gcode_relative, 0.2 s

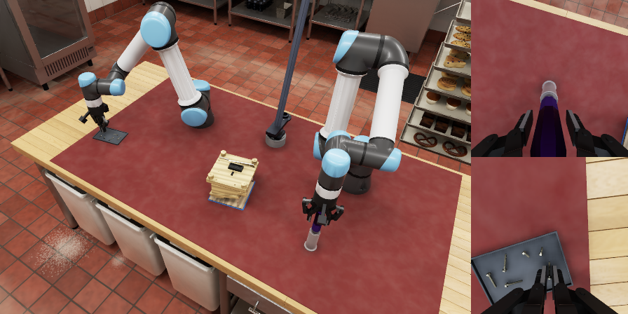R 412 -772 36, 1 0 -100, -11 -99 0, 7. L 467 381 174, 1 0 -100, 26 -97 0, 50. Camera 1221 484 1143, -62 -36 -70, -52 86 2

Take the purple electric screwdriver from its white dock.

T1 G91 G1 X0.1 Y-0.1 Z-2.2 A0.0 B0.0 C0.0 S8.6
